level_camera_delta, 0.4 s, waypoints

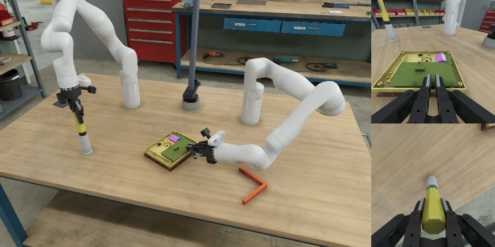R -447 629 998, 3 100 -3, 61 -4 -79, 31. L 19 757 956, -72 32 61, 65 1 76, 8. Camera 812, -1 55 83, 100 1 0

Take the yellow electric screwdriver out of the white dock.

R501479499500500499490 L500500500500500500501
